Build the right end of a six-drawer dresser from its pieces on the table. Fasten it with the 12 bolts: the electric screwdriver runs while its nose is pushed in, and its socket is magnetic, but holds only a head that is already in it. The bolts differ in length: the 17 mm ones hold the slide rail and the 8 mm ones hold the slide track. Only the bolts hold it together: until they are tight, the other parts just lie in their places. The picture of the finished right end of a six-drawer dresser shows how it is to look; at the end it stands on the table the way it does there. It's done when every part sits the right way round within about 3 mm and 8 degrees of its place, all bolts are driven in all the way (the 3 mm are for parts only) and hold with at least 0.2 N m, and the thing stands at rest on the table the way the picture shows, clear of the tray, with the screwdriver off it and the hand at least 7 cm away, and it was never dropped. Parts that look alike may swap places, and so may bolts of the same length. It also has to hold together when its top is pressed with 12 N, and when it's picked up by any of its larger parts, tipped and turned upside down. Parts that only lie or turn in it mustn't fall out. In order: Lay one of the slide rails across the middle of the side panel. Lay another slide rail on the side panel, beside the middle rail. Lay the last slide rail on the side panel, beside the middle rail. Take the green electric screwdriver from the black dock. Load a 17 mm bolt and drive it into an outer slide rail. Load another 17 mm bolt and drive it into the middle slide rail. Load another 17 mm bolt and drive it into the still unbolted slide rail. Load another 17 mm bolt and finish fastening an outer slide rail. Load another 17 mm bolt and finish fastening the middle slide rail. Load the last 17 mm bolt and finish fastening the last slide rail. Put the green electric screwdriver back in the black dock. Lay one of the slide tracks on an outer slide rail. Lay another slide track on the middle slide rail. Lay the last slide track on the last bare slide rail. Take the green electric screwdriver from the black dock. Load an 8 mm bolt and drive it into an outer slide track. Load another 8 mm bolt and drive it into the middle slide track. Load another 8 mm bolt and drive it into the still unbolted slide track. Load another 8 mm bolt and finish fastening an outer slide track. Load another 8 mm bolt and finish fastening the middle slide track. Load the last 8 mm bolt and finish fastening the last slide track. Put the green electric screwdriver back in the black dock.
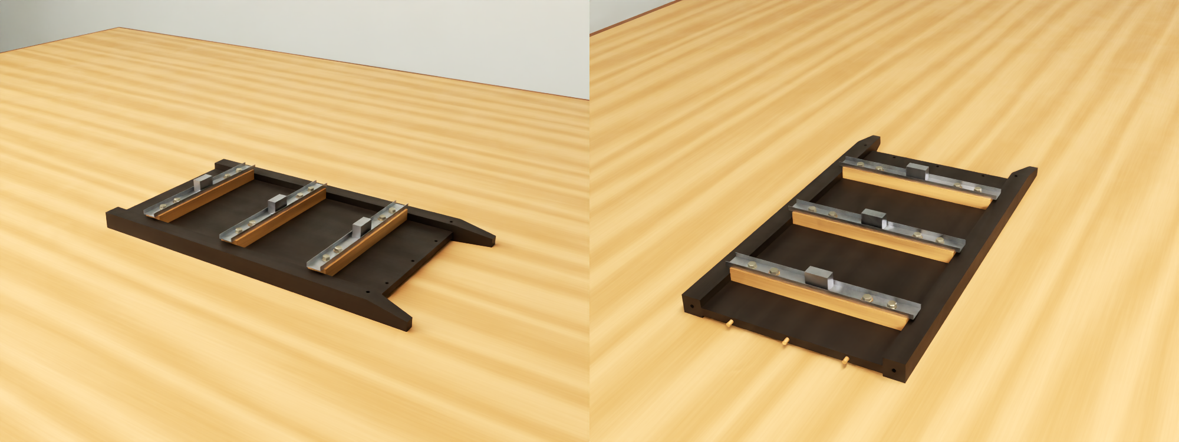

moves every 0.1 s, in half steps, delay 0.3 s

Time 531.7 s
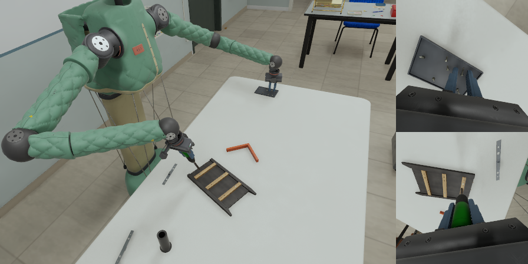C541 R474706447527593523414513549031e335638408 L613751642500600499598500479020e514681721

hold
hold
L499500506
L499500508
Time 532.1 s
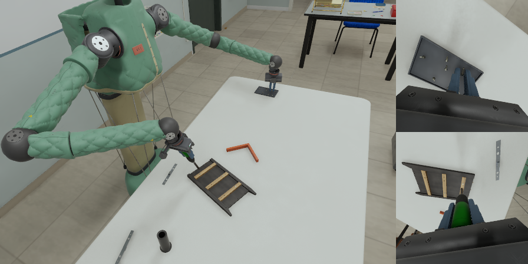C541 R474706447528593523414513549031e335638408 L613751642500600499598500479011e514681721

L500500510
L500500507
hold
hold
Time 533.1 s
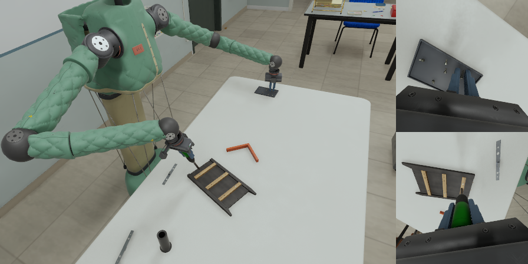C541 R474706447528593523414513549031e335638408 L613752644500600499598500479011e513681721

hold
hold
R498496501
hold
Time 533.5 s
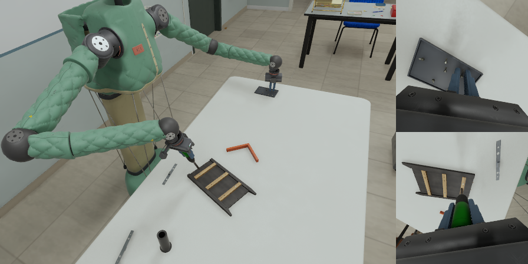C541 R474706447528593523414513549031e336639408 L613752643500600499598500478011e509692716

hold
hold
hold
hold
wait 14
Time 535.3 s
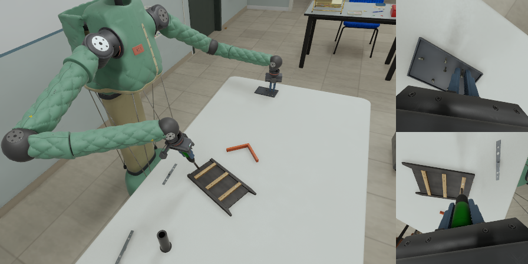C541 R474706447528593523414513549031e335639408 L613752643500600499598500478011e509692716

hold
hold
hold
hold
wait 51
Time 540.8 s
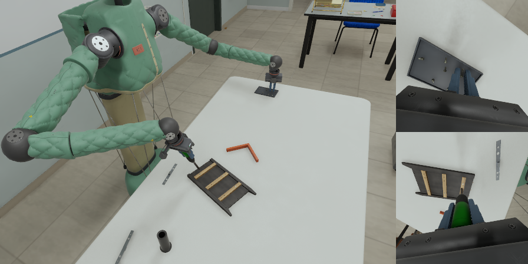C541 R474706447528593523414513549031e335639408 L613752643500600499598500478011e509692716

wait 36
L498496501
L498488501
L497478502499502498503
L502468509499508498500
L503466515500512500500
L504474512500510500500
L499492506500504500503
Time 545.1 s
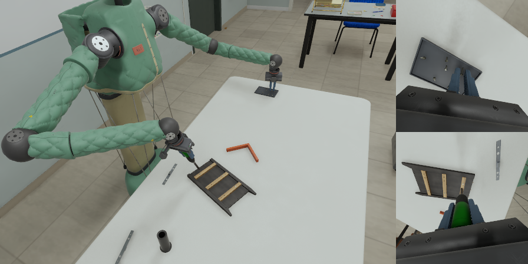C541 R474706447527593523414513549031e335639408 L613749643500600498597499477011e509691717

L498498501500500500495
hold
hold
hold
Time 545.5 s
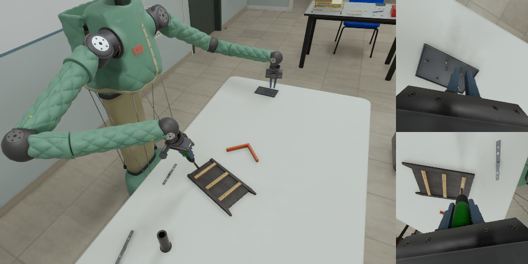C541 R474706447528593523414513549031e335639408 L614745645500600498596499472014e510689718

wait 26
L497504500500502500500
L497512500500504500500
L497518500501504502500
L497518500501504502500
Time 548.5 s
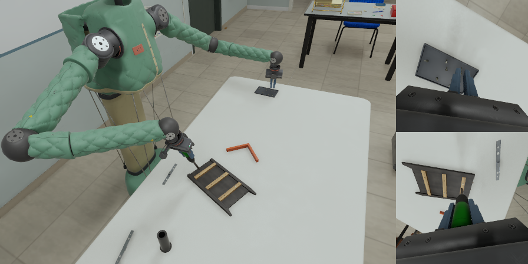C541 R474706447528593523414513549031e335639408 L614745645500600498596499472008e510689718

L497514500
L498510501
L498506501
L498506501
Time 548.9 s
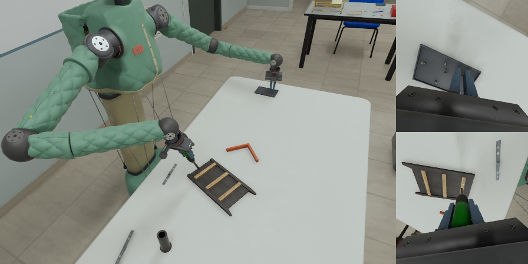C541 R474706447527593523414513549031e335639408 L614749644499600499595501469008e510690717

L498504501
hold
hold
hold
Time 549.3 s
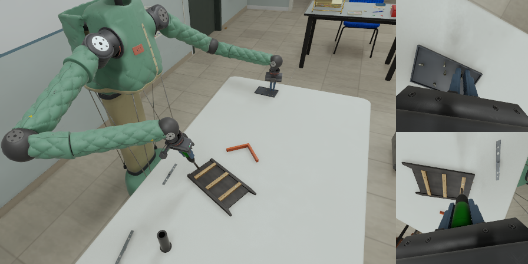C541 R474706447528593523414513549031e335639408 L613752644499600499595501469008e509691717

hold
Le493532473
hold
hold
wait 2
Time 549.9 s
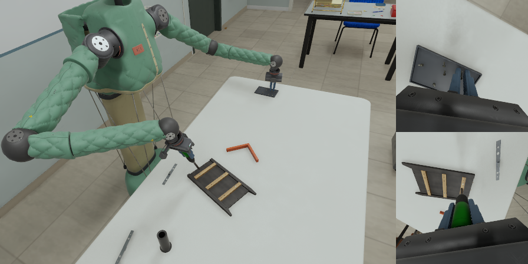C541 R474706447528593523414513549031e335639408 L614752644499600499595500469009e509693715

hold
hold
hold
hold
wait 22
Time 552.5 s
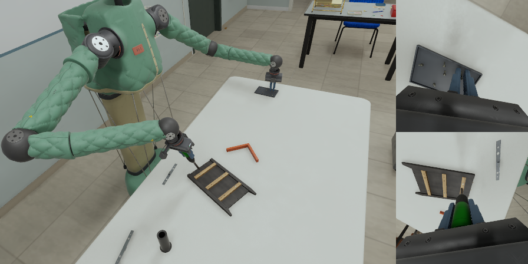C541 R474706447528593523414513549031e335639408 L614752644499600499595500469009e508694715

hold
hold
hold
hold
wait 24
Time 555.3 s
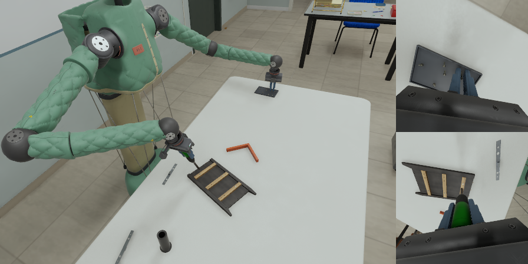C541 R474706447528593523414513549031e335639408 L614752644499600499595500469009e508694715

hold
hold
hold
hold
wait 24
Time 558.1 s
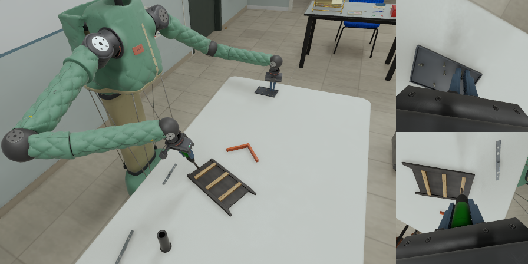C541 R474706447528593523414513549031e335639408 L614752644499600499595500469009e508694715

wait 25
L498500501500500500492
hold
hold
hold
L498492501
L497472502
L498452501
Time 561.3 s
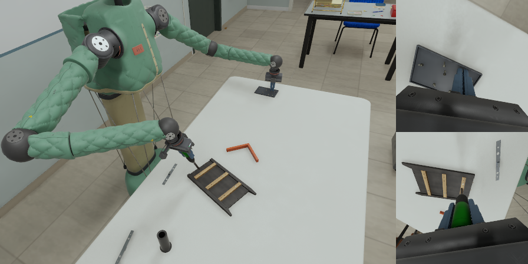C541 R474706447528593523414513549031e335639408 L614752644499600499595500469002e508694714

L498442501
L498448501
L498468501
hold
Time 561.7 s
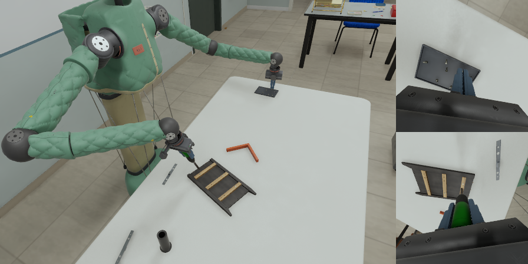C541 R474706447527593523414513549031e335639408 L613746644499600499595500469002e508693716

L498498501
hold
hold
hold
Le508496494
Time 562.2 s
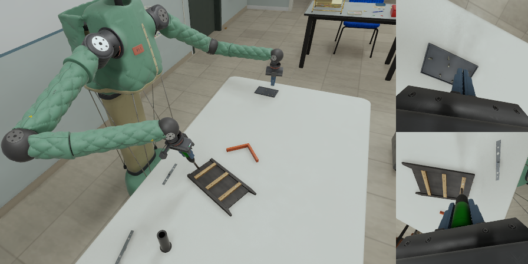C541 R474706447527593523414513549031e335639408 L613741644499600499595500469002e509691716

Le516476505
Le525456517
Le527448520
L498496501e527448517
Le527448513
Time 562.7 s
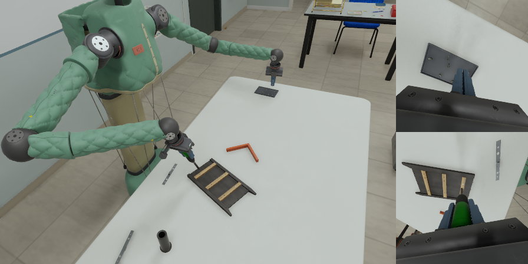C541 R474706447528593523414513549031e335639408 L613741644499600500595500469002e510689718

Le526450511
Le525454507
Le525454507
Le524456502
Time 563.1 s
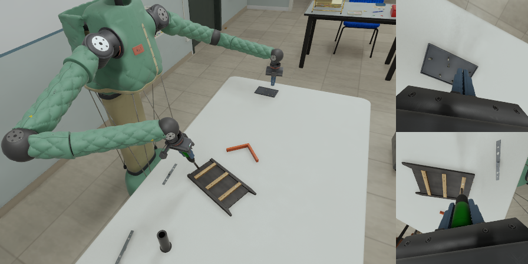C541 R474706447527593523414513549031e335639408 L613740644499600500595501469002e515677724

Le523460501
Le523462498
Le522462496
Le521464495
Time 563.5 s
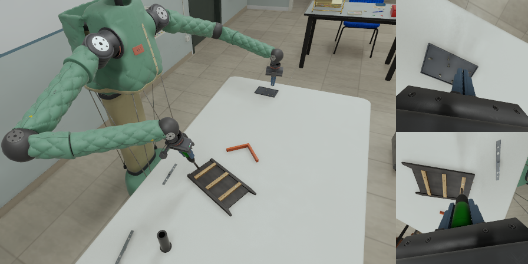C541 R474706447527593523414513549031e335639408 L613741644499600499595500469002e519666727

Le521466492
Le521468492
Le520466490
Le520470490
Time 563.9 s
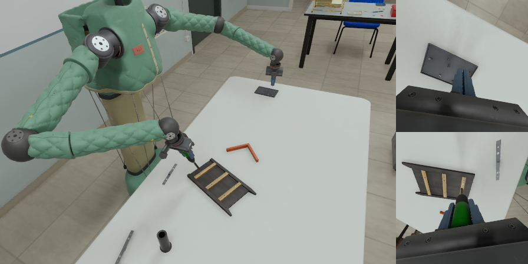C541 R474706447527593523414513549031e335639408 L613741644499600499595500469002e522656728

Le520470487
Le520472487
Le520468487
Le519472486
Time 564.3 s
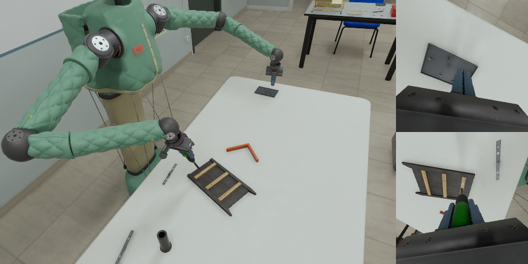C541 R474706447527593523414513549031e335638408 L613741645499600499595500469002e525648729

Le521472485
Le520472483
hold
Le512492486
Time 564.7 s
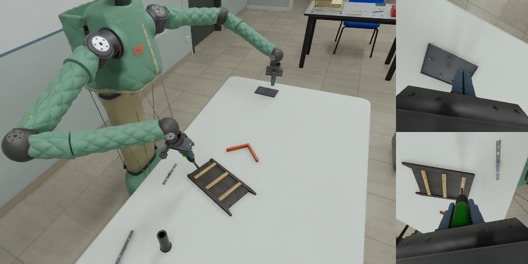C541 R474706447527593523414513549031e335639408 L613740645499600499595500469002e528641728

hold
hold
hold
hold
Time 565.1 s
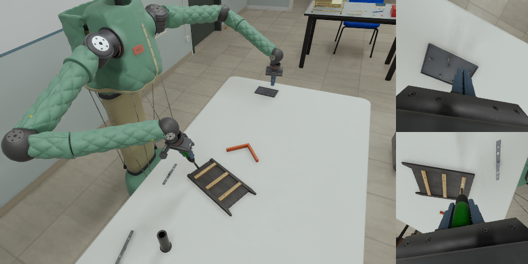C541 R474706448527593523414513549031e335639408 L613740645499600499595500469002e530636727

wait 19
R505494506498500501500 L493498490498502501500
R519488519497500502500 L481498471496504505500
R536480535495500506500 L466498448493508510500
R552476551494500509500 L454496424487510517500
R561472559493500510500 L449496414485510521500e526518461
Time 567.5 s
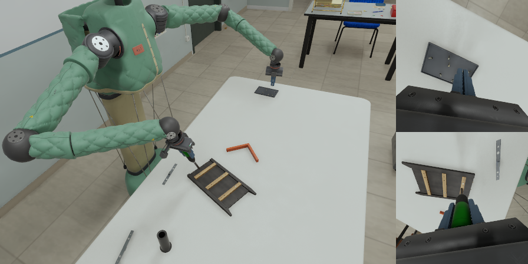C541 R475705448527594522414513549031e336639408 L613740643499600498595501468002e530636727

R564468562492500509500 L445494409485512521500
R564464560490500510500e625542504 L442492408484512519500
R563464558490500510500 L438492409483512520500
R564466560490500510500 L437492408483510520500
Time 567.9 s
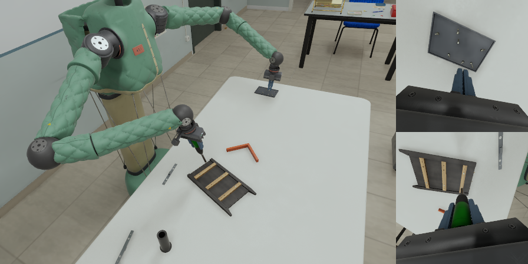C541 R486701459521596517413510548031e352649407 L604740627486599491592509461002e533638722

R567470560493498510500 L435492406483510520500
R568466559493498510500 L435490406483510520500
R566466558490500510500 L441490407481512519500e524530448
R565464561490500510500 L441490407481512519500
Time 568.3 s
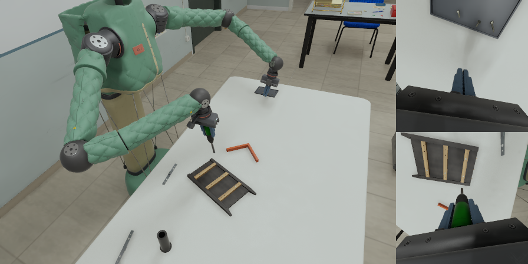C541 R500695471513599510412507548031e377656408 L591739608471594481586517452002e537642716

R562466561493500510500 L443490410481510519500
R556470556492500509500e615484534 L443490410480510517500
R547480547493500508500e593464525 L442492408480510517500
R529494529495500504500e561466515 L444490407480508517500
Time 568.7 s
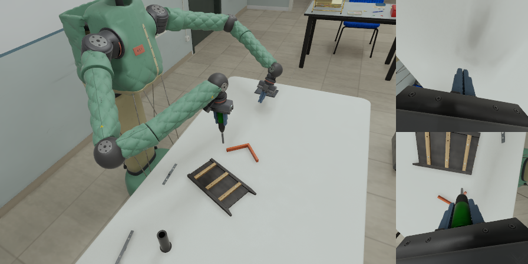C541 R514689483505600504412502547031e404659414 L579738589457586473579522443002e540648708

R510506510 L443488410480508517500
R498510501 L442490408477508517500
L445490406477508517500e508548430
R497498500 L444494404477508517500
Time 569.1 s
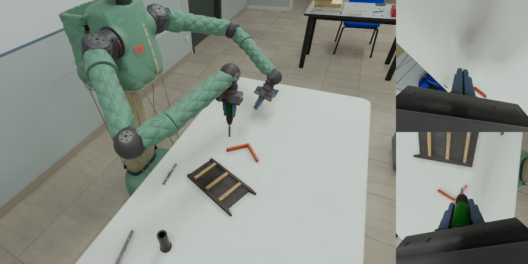C541 R523687492500600499412500547031e422654419 L568737570444575465572523435002e543654698

L446490403479506515500
L444490407479506515500
L443488406477506517500e499554421
L445488409477506517500
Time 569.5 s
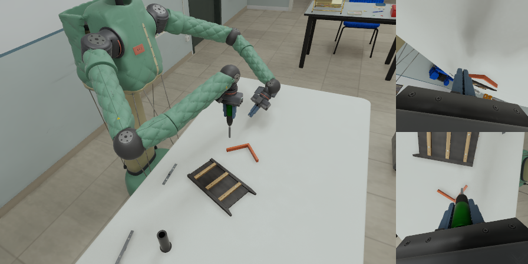C541 R523688491500600500412501547031e422654419 L557736550434562458566520427002e544663686

L446486410476504515500
L445486409476504515500
L446488413476504515500e484554417
L446488410476504515500
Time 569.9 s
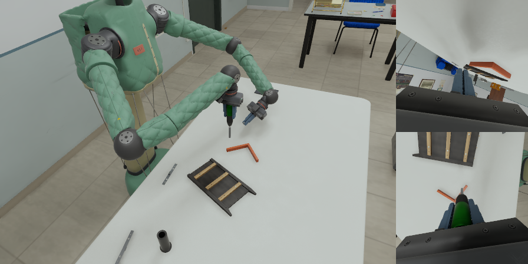C541 R523688491500600500412501547031e422654419 L546734531425546452560516421002e543674673

L448490406476502515500
L447492405476502515500
L442494408476502515500e467554405
L447492422480502513500
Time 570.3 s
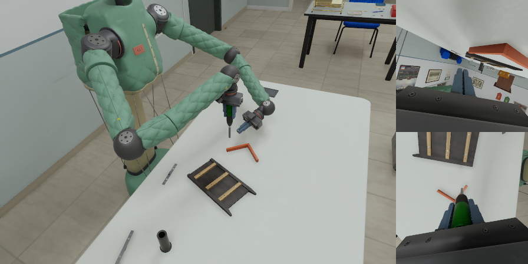C541 R523688491500600500412501547031e422654419 L535732512420529448556508418002e540684659

L460492440484500509500
L478492464490500507500
L490494487495500504500
L497496500
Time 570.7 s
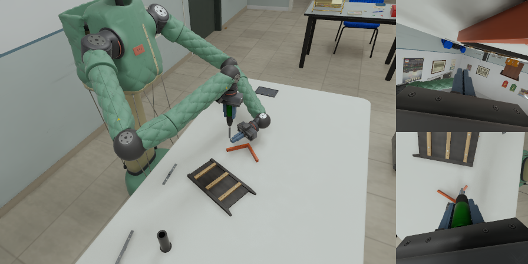C541 R523688491500600500412501547031e422654419 L525731494416513447554501416002e534695643

hold
hold
hold
hold
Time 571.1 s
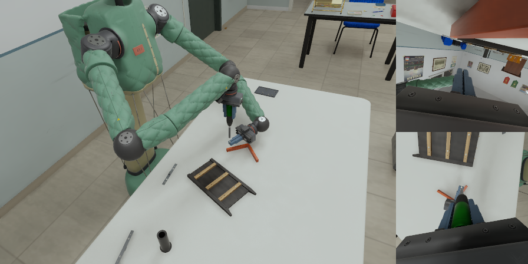C541 R523688491501600500412501547031e422654419 L523730490416509446554500416002e531698638

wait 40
R500502503
R500512500
R500518500
R500516500
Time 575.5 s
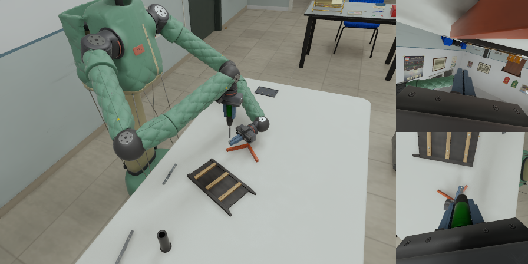C541 R523688491501600500412501547031e422654419 L523730490416509446554500416002e531698638

R500512503
R500508503
R500506503
R500506503
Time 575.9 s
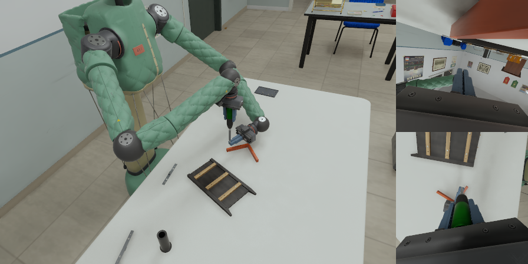C541 R523692491500600500412500547031e421656419 L523730490416509446554500416002e531698638

R500504503 L498496501
R500504503
R500506503
R501508504
